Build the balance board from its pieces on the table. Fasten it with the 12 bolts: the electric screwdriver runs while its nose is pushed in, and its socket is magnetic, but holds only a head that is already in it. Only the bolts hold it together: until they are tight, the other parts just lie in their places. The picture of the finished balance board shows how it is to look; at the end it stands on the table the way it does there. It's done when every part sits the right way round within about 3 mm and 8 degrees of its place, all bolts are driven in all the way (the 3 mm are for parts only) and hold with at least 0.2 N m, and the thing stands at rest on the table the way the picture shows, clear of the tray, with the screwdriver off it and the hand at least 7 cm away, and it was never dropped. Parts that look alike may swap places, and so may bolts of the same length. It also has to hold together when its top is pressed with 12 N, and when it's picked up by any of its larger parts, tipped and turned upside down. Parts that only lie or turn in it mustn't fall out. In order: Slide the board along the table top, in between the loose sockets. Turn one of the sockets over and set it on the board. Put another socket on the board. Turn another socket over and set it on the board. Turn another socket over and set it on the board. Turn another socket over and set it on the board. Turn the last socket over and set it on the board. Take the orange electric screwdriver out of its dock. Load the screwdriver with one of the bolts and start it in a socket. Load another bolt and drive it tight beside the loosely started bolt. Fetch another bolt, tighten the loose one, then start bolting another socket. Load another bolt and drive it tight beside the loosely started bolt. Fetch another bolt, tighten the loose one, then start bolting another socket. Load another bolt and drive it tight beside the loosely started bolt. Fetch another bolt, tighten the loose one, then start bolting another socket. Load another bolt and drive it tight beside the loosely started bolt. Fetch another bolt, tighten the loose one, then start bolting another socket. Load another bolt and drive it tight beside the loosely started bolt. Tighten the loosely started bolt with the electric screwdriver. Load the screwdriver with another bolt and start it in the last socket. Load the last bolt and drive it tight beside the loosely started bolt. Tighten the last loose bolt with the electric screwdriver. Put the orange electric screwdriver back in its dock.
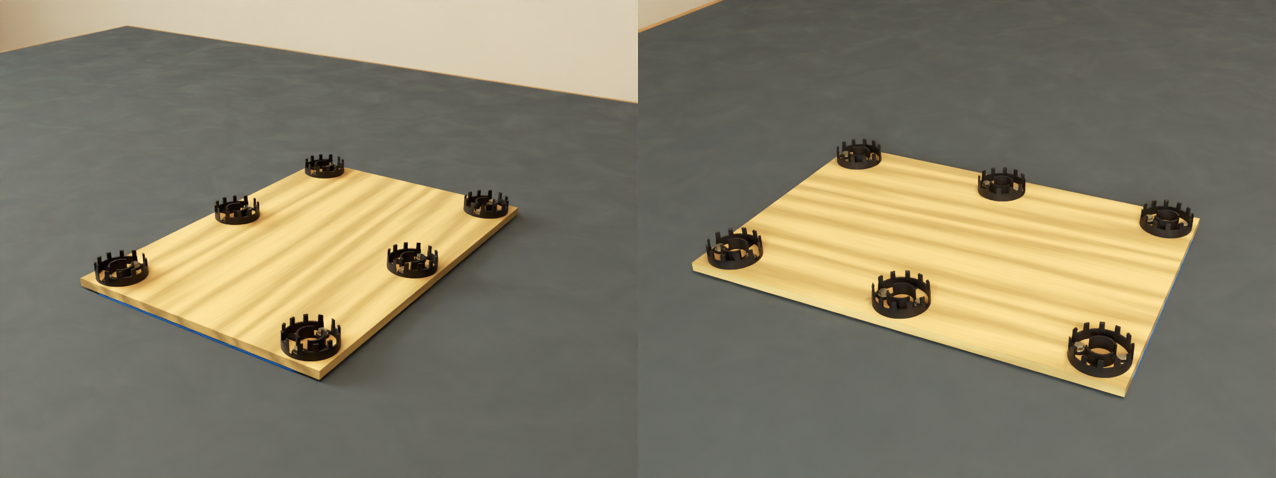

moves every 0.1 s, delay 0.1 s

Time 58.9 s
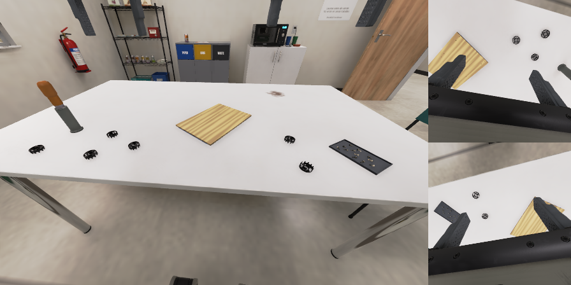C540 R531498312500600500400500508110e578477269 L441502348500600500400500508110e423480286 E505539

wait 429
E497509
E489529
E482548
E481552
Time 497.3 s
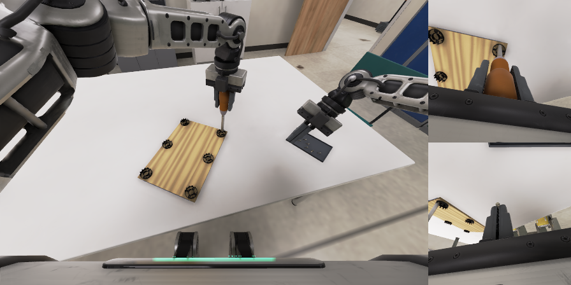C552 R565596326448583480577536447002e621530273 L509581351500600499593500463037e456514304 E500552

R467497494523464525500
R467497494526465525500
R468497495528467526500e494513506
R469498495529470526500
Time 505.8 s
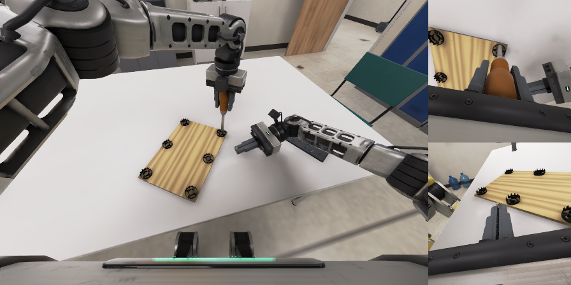C552 R519600318408520465465501594002e604565278 L509581351499600499593500463037e456515304 E500552

L499500500
L499500499
L500500499
L501500499
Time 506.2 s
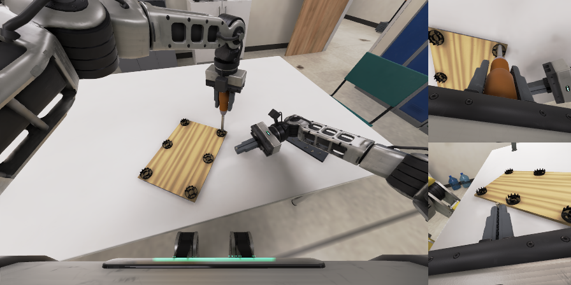C552 R519600318408520465465500594002e604565278 L509581351500600499593500463037e456515304 E500552

hold
hold
L500500500
hold
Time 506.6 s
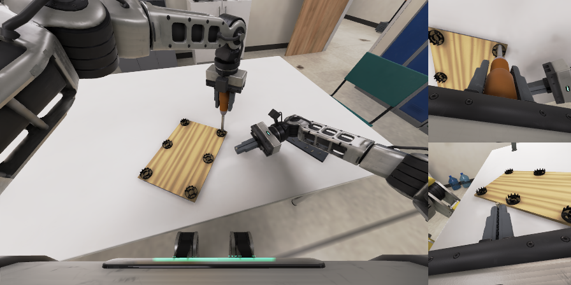C552 R519600318408520465465501594002e604565278 L509581351499600499593500463037e456515304 E500552

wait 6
L500501500
L500502500
L500504500
L500505500
L500505501
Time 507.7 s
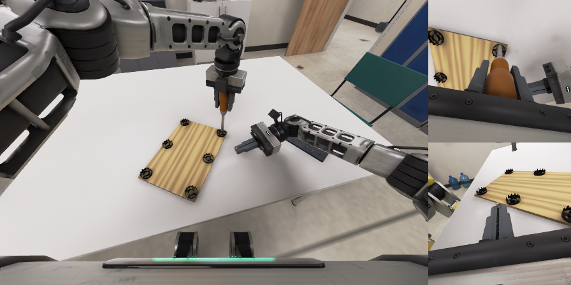C552 R519600318408520465465500594002e604565278 L509582351500600499593500463037e456515304 E500552

L500505500
L500505500
hold
L500505500
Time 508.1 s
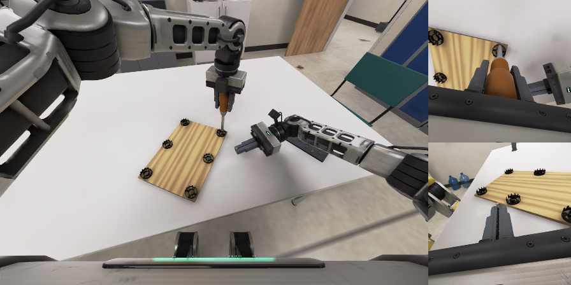C552 R520600318408520465465500594002e604565279 L509582351499600499593500463037e457515305 E500552

hold
hold
L500502500
L500499500
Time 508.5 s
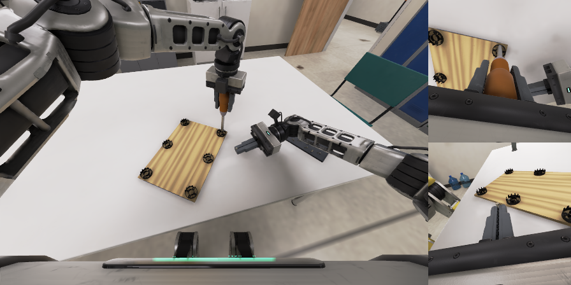C552 R519600318408520465465500594002e604565279 L509582351499600499593500463037e456515305 E500552

hold
L500499500
L500479500
L499453500
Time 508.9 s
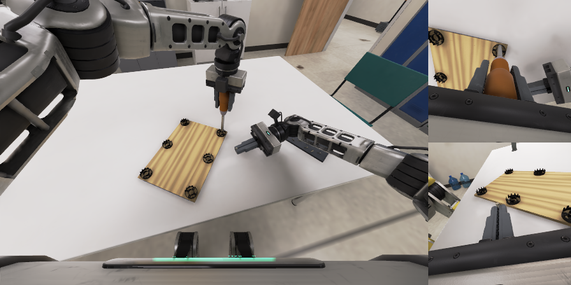C552 R519600318408520465465501594002e604565278 L509581351499600499593500463037e456515304 E500552

L499456499
L500480499
L500496501
L500498500
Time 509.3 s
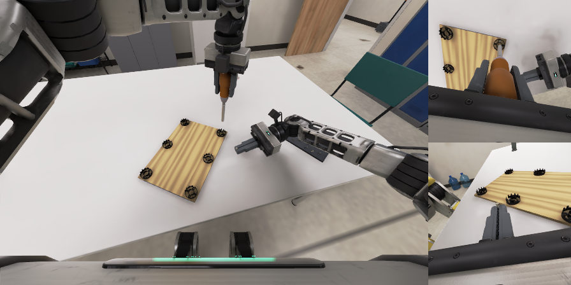C552 R519600318408520465465501594002e604565278 L509567351500600499593500463037e456508303 E500552

hold
L500499500
hold
hold
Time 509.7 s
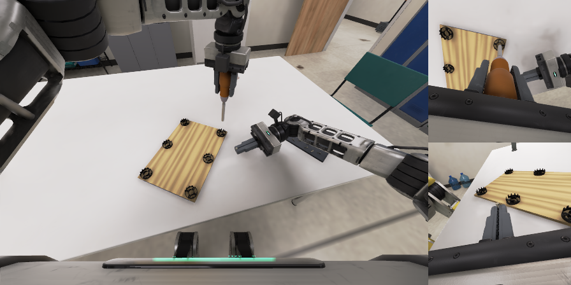C552 R519600318408520465465501594002e604565278 L509567351500600499593500463037e456508303 E500552

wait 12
L500499499
L501497495500501500500
L503495490500503500500
L506492483500504500500
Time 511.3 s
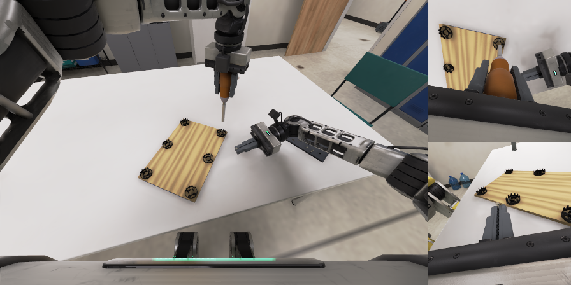C552 R519600318408520465465501594002e604565278 L509566349500600499592500462037e456508303 E500552

L509490475500506500500
L511489466500508500500
L511490460500509500500
L512492459500509500500e494484494
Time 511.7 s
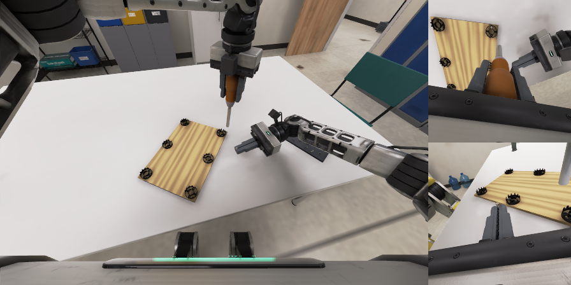C552 R519600318408520465465501594002e604565278 L513562337499600499588500452037e452503301 E500552

L512495462499508500500
L510498468499506500500
L507500475499505500500
L504501484
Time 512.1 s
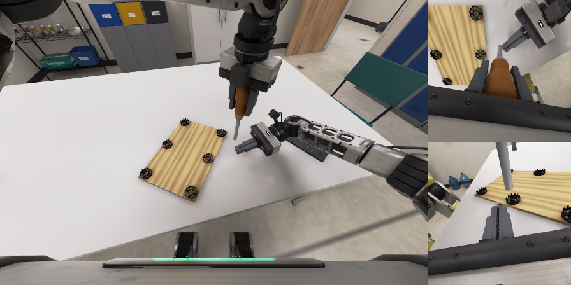C552 R519600318408520465465501594002e604565278 L518561322499600499582500443037e451497299 E500552

L503501492
L502500496
hold
L500499499
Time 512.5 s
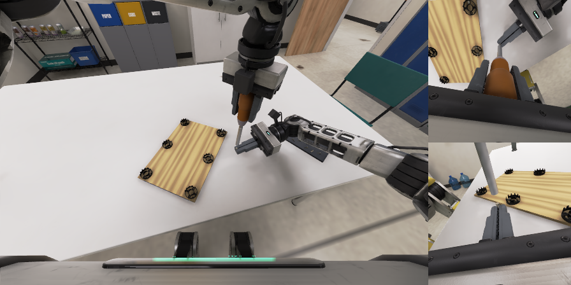C552 R519600318408520465465501594002e604565278 L519562318499600499581500442037e451497299 E500552

L500499499
hold
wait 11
L500500500
L500502500
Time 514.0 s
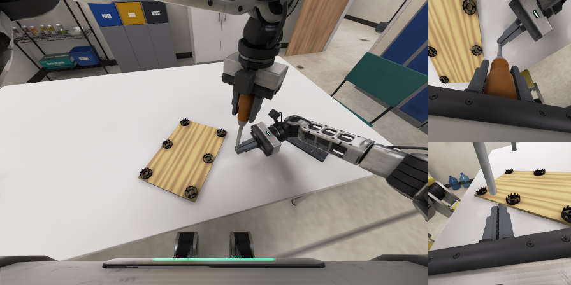C552 R519600318408520465465501594002e604565278 L520562318499600499581500442037e451497299 E500552

L500505500501499499500
L500507500501498499500
L500506500500498500500
L500504500
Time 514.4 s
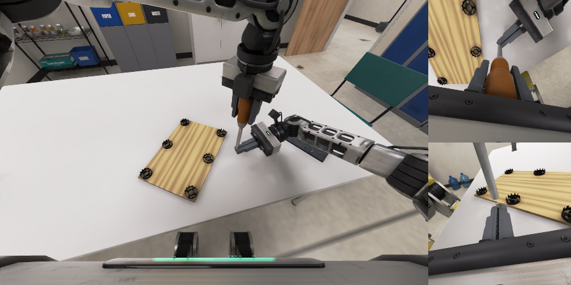C552 R519600318408520465465501594002e604565278 L519564318500600499582500443037e451498300 E500552

L500503500
L500502500
L500501499
L500500500
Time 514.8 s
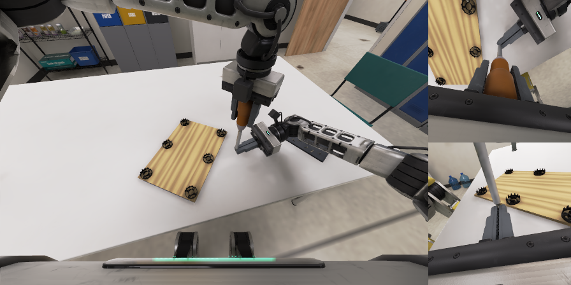C552 R519600318408520465465501594002e604565278 L519566318500600499582500443037e451498300 E500552

L500500501
L500500500500498500500
L501500500500496500500
L501500500500494500500
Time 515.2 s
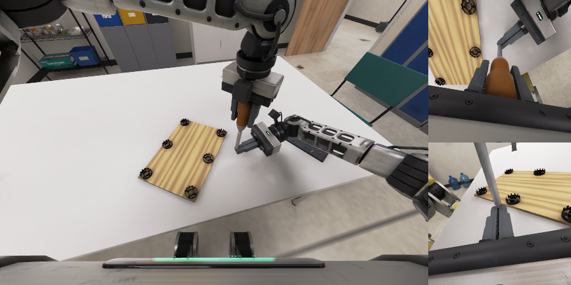C552 R519600318408520465465501594002e604565278 L520566318500600499584500445037e451498300 E500552

L500500501500493500500
R500499500 L499500500500493500500
L498500500500493500500
L499500499500494500500
